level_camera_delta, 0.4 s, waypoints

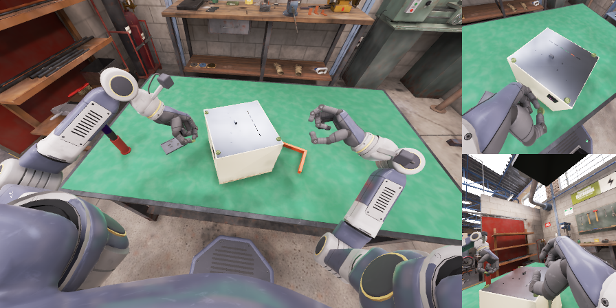R 225 324 325, -92 34 17, -11 -66 75, 15, tips 18 26 107, 17 68 108, 7 44 74, -10 40 66, -22 39 59. L -127 394 325, 40 76 -52, -31 -42 -85, 3, tips 17 -33 106, 18 -59 108, 7 -44 69, -10 -41 62, -21 -40 56. Base. Camera 1380, 0 82 58, 100 0 0

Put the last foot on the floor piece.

R501499537506495536501t500500500i501499500m500500500r500500500l500500500 L598468511482466481499t500499499i500501499m500500500r500500499l501500499
